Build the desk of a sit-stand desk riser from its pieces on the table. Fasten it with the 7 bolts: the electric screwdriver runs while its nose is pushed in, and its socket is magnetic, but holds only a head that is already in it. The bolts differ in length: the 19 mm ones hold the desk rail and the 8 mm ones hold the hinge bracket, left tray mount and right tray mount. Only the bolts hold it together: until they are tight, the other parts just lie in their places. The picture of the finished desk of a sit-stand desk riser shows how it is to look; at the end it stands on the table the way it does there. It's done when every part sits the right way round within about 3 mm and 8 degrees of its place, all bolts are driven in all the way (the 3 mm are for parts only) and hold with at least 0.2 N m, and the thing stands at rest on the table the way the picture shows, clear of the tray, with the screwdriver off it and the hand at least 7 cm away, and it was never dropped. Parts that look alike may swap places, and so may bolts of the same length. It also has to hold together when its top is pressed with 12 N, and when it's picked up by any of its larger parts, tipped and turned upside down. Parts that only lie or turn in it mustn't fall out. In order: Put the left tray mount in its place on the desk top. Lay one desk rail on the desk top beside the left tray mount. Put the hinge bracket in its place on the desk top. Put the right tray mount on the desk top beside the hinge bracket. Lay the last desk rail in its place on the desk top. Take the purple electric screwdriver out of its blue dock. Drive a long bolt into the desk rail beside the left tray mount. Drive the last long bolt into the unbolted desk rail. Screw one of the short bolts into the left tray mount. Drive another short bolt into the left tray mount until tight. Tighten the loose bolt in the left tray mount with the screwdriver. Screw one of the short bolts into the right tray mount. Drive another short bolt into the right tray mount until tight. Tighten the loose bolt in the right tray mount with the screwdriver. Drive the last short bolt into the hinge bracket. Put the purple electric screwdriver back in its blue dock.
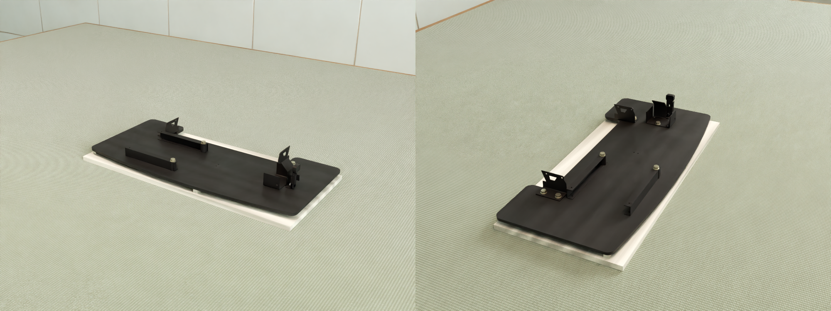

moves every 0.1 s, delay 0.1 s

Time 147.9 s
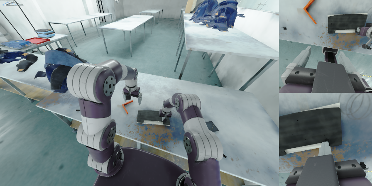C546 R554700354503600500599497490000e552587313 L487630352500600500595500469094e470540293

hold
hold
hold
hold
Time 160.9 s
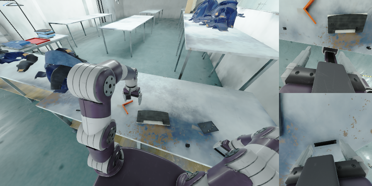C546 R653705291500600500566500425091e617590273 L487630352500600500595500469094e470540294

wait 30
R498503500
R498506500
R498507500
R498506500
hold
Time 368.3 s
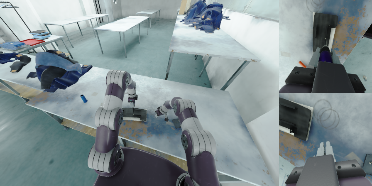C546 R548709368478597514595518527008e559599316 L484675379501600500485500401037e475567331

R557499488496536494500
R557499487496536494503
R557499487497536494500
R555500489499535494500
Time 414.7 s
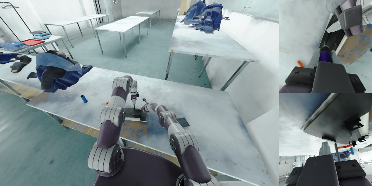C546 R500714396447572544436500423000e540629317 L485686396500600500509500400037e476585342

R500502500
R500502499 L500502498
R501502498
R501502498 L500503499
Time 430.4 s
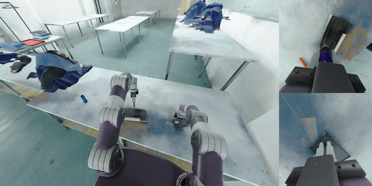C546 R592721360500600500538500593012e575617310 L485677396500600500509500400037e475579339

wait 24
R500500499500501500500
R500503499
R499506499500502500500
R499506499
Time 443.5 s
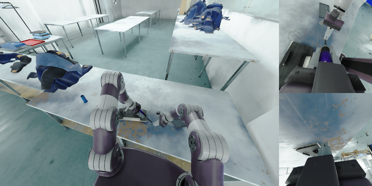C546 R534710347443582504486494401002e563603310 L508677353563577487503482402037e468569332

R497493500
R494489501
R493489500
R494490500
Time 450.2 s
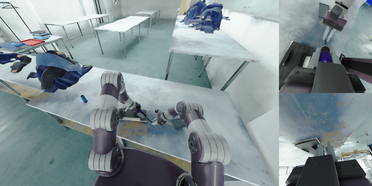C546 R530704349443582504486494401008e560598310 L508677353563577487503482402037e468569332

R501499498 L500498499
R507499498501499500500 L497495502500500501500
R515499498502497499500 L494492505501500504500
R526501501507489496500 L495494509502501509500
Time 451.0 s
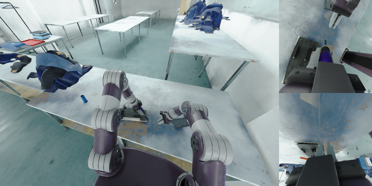C546 R547707351453588503522515404014e567599309 L505676361542590491506487401037e474565329

R540507509514468488500 L499500519504500518500
R540508509513468488500 L499500519505500518500
R540508510512468487500 L499500518505500518500
R541507510510467487500 L499501518504500517500
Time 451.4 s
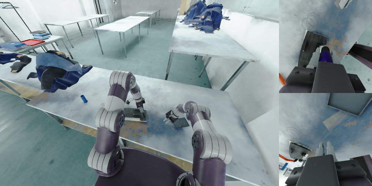C546 R565710356468595502566524429014e571603310 L504677369516599496508495400037e481566329

R540507509509466488500 L500503516504500515500
R540508509508466488500 L500507511503500510500
R539508509506466488504 L500510505502500505500
R539507509505466488500 L499507501501500502500
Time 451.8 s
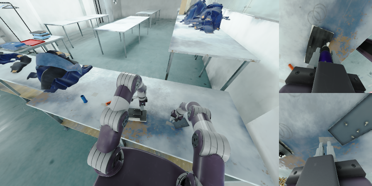C546 R581714360483599500595516472018e575609311 L504680374501600500508500400037e486571331

R539506510504466488500 L499502499
R535507508502470489500
R529509507501475491500
R517512504501485494500
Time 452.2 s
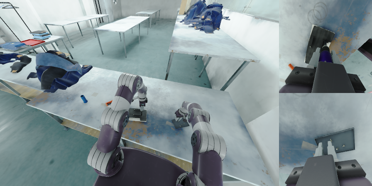C546 R596717364497600499599503516018e579618312 L504681375500600500508500400037e487571331

R507513502501493497503
R502509500
R500503499500499499496
hold
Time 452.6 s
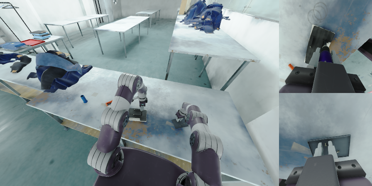C546 R598721365500600499597500522016e579622312 L504681374500600500508500400037e487571331

hold
hold
hold
hold
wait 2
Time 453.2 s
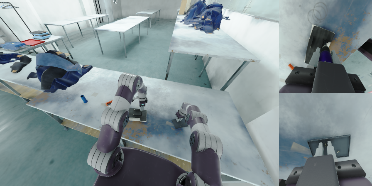C546 R598721365500600499597500523016e579622312 L504681375500600500508500400037e487572331

hold
hold
hold
hold
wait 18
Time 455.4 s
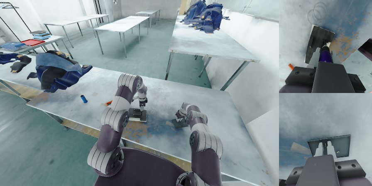C546 R598721365500600499597500523016e579622312 L504681375500600500508500400037e487572331

hold
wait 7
L499499499
R499501499 L497503499
R499503499501499500500 L496507499
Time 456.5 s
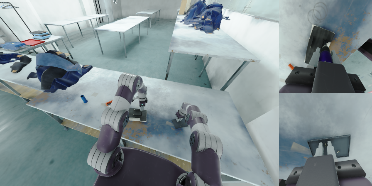C546 R598721365500600499597500523016e579623312 L504682375500600500508500400037e487572331

R499505498 L497509498
R500505498 L499509498
R500503498 L499507499
R499500499500500500484 L500503499
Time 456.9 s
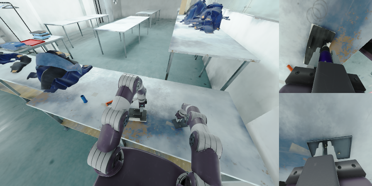C546 R598724365500600500597500523016e579624312 L503686374500600500508500400037e487575333

L500501499
L499501499
L499500499
hold
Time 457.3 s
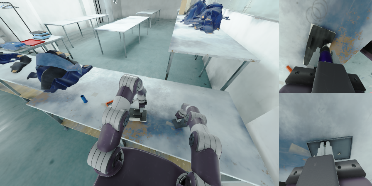C546 R598724365500600500597500523006e579625312 L503688374500600500508500400037e487575333

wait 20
R500498498
R499497495 L500500499
R498497492 L499501499
R498499491
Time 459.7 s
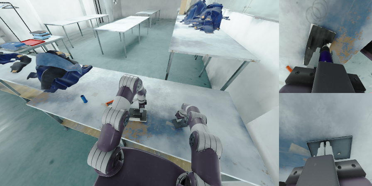C546 R598723364500600500597500523006e579622312 L503688374500600500508500400037e487576333

R499500493500499500514
R499500496500499500505 L500499499
R499500498500500500500
hold
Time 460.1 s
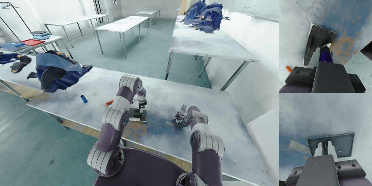C546 R598724362500600500597500524011e579621312 L503688375500600500508500400037e487576334

R499499499
R499498502
R498498505
R498499506
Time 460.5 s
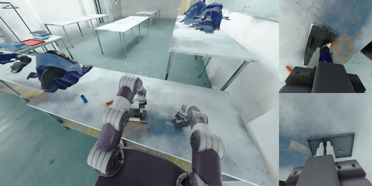C546 R597724363500600500597500524011e579622312 L503688375500600500508500400037e487576334

R498499504
R499499502
hold
hold
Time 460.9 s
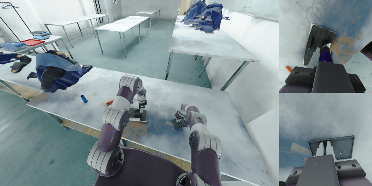C546 R597724364500600500597500524011e578624312 L503688375500600500508500400037e487576334

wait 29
L500500499
R500500499 L500501499
L499503499
L499504499
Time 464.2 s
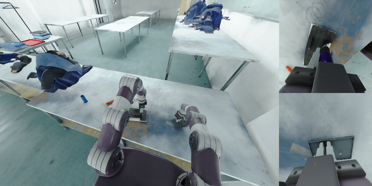C546 R597724365500600500597500524011e578624313 L503688375500600500508500400037e487576334

L499504499
hold
hold
hold
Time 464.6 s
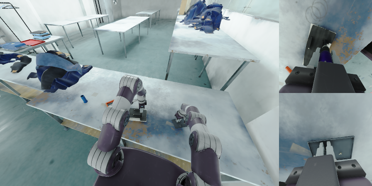C546 R597724365500600500597500524011e578624313 L503689375500600500508500400037e487577334

R500499499500500500489
L500503499
hold
hold
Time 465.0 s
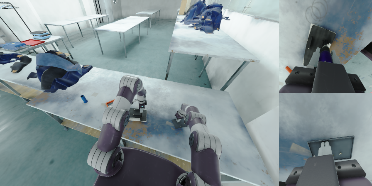C546 R597724365500600500597500524002e578624313 L503689375500600500508500400037e487577334

hold
hold
hold
hold
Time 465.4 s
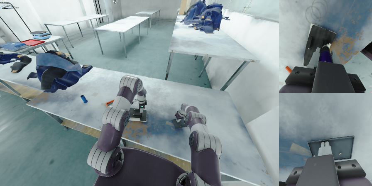C546 R597724365500600500597500524002e578624313 L503689375500600500508500400037e487577334

hold
hold
L499503499
hold
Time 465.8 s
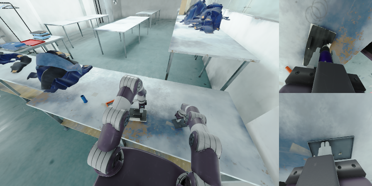C546 R597724365500600500597500524002e578624313 L503689375500600500508500400037e487577335

L499501499
L499498499
L499497499
hold
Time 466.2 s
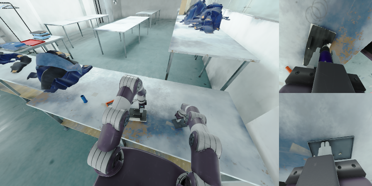C546 R597724365500600500597500524002e578624312 L503689375500600500508500400037e487576334

hold
hold
hold
hold
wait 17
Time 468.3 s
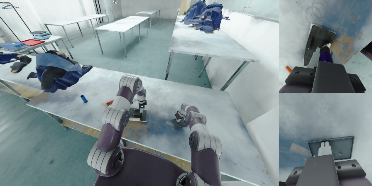C546 R597724365500600500597500524002e578624312 L503689375501600500508500400037e487576334

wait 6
L501499499501500501500
L503499498501500503500
L506500496502500504500
L507500495503500505500
L508500494503500505500
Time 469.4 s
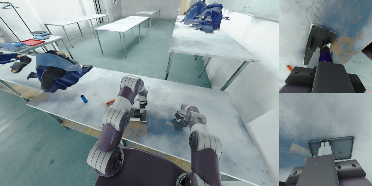C546 R597724365500600500597500524002e578624312 L505689374495600502509503400036e491576332

L508500495503500506500
L509500494503500506500
L509500494503500506500
L510500494503500506500
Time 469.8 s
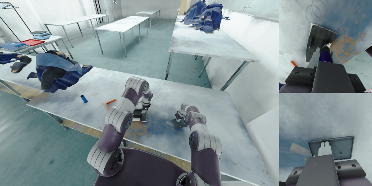C546 R597724365500600500597500524002e578624312 L508689372484598508508510401036e497577329

L510500494503500506500
L511501493503501506500
L511501493504501507500
L511501493504500508500
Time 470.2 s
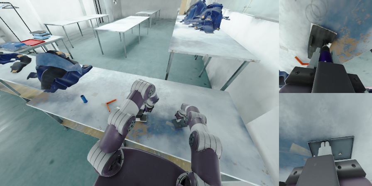C546 R597724364500600500597500524002e578624312 L512690370472595514506517402037e505580326

L509501494504500507500
L506500495503500506500
L504497496503500505500
L502496498502500503500
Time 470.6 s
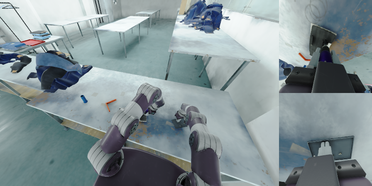C546 R597724365500600500597500524002e578624312 L515691368463591519504522402037e509583324

hold
hold
hold
hold
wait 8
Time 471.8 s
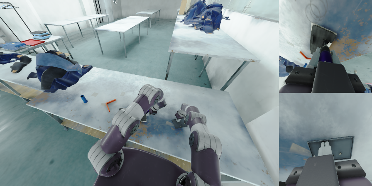C546 R597724365500600500597500524002e578624312 L516690368461590520503523403037e511584324

hold
hold
hold
hold
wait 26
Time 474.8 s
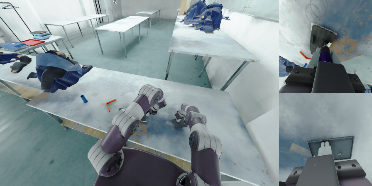C546 R597724365500600500597500524002e578624312 L516690368461590520503523403037e511584324

hold
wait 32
R499498499 L500497499
R498492499500501500500 L501491498
R495484498500503501500 L501484496499500498500
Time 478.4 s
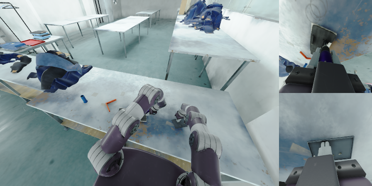C546 R597723364500600500597500523002e578623312 L516689368461590520503523403037e510583323

R486482495500510503500e497484497 L497481493498500493500
R476485491500519506500 L492482491496501488500
R465488489500527509500 L489485490494501485500
R458492486499533512500 L487489489493501484500e470479499
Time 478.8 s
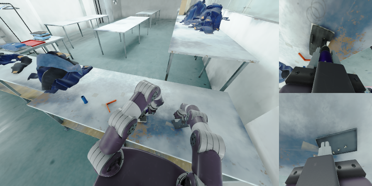C546 R588720362492600501600508498002e575616311 L514685365475596516505517402036e503574323

R455491487497535514500 L487488490493501483500
R454491486495535515500 L487488490493501482500
R454489487494535515500 L488486490493501482500
R454491486492535515500 L487486489493501483500
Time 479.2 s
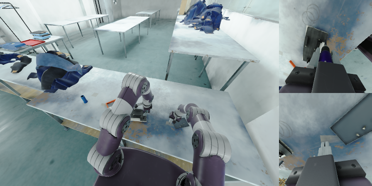C546 R571715357477597504586522455002e573609310 L510680361497600507507507401037e494566322

R454491486491534515500 L487486489494501483500
R454491486489534515500 L487487490494501482500
R454490486488533515500 L487486490493501482500
R454490486487532516500 L487485490493501482500
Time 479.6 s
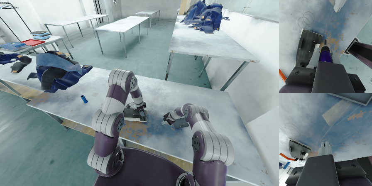C546 R550711351458591507542526413002e566602308 L504674356526597497506495400037e478560322

R455490486485532516500 L487485490494501482500
R456489486484531516500 L488486490494501483500
R458489487484528516500 L490487490494501484500
R462491488484525515500 L492490492495501487500
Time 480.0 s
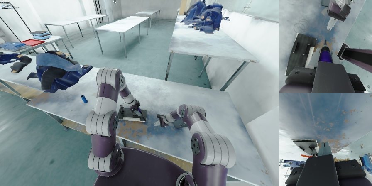C546 R531707346443582510495509401002e561599307 L499668352549586488502485401037e468560323

R472490491488517511500 L497497494497501491500
R482489496494509506500 L502503495
R491491499 L504503496499500498500
R497496499499501501500
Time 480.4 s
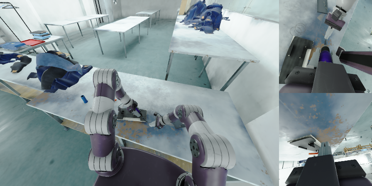C546 R523704344437577511478496402002e558597306 L499669351556581484499482402037e465562325

hold
hold
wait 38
R498496499
R495491500
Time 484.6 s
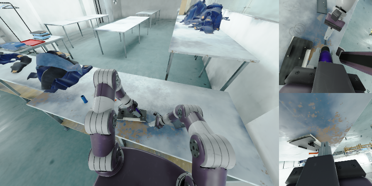C546 R522704344437577511478495403002e557597306 L499669351556581484499482402037e465562325

R494489501
R495490502
R496493501
R497494500
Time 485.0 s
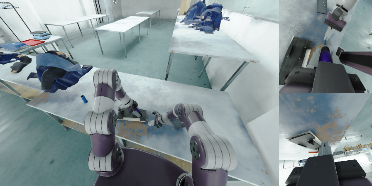C546 R520700345437577511478495403002e556594306 L499669351556581484499482402037e465562325

R498495499
R499496499
R499497499
R498496499 L500499499
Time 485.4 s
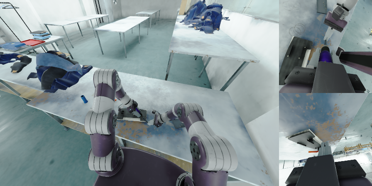C546 R519699345437577511478495403002e555593305 L499669351556581484499481402037e465562325

R498496500
R498495500
hold
hold
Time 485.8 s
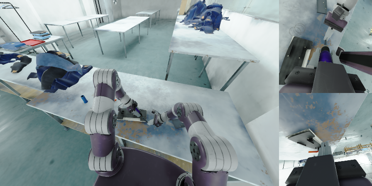C546 R519698345437577511478495403002e555592305 L499668351556581484499481402037e465562325

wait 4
R500497499
R501499499
hold
hold
R500498499
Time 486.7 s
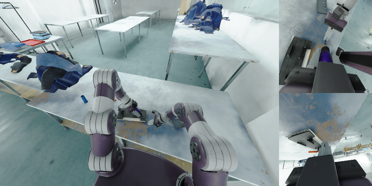C546 R519698345437577511478495403002e555593305 L499669351556581484499481402037e465562325

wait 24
R499497499
R498496500
R498495500
R498495500
